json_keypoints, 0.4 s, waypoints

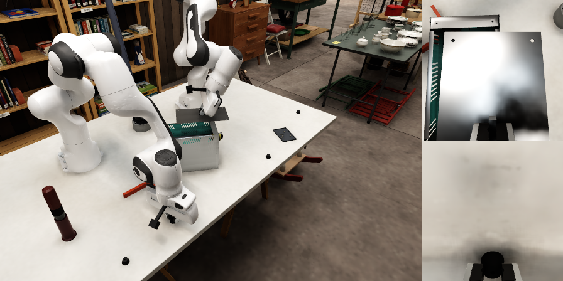R 608 -288 22, -1 0 -100, -97 -26 1, 18. L 414 55 247, -30 -36 -88, -78 62 1, 6. Camera 1175 -676 847, -57 58 -58, 72 70 0
{"right": {"points": [608.7, -288.3, 141.7, 625.9, -283.4, 21.5, 589.6, -293.0, 21.8]}, "left": {"points": [449.8, 98.8, 352.4, 403.6, 63.3, 246.6, 424.3, 46.8, 246.4]}}

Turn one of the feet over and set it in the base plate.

{"right": {"points": [608.6, -288.4, 142.0, 624.5, -283.8, 21.9, 591.0, -292.7, 22.1]}, "left": {"points": [407.5, 59.2, 333.1, 366.4, 19.7, 227.0, 382.7, 8.1, 226.9]}}
